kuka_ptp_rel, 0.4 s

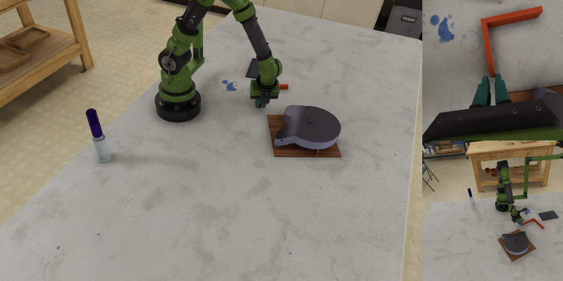R joints -2 22 9 129 18 45 37, 276 128 32, -16 34 -93, 89 45 1, 15. Camera 542 -841 811, -31 64 -70, 90 44 1

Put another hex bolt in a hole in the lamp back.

PTP_REL {A1 -16.72, A2 -4.46, A3 -7.39, A4 1.90, A5 -14.75, A6 -6.90, A7 25.45}
